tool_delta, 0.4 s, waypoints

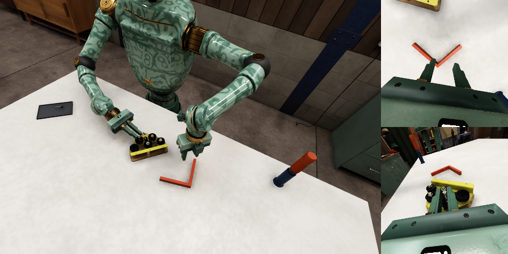R -146 636 477, 82 22 -52, -54 1 -84, 14. L 81 579 357, 0 100 0, 92 0 39, 43. Base. Camera 711, 11 75 65, 99 -14 0

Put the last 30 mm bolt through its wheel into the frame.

R498499500500500500486 L500500500500500500500 B500500500
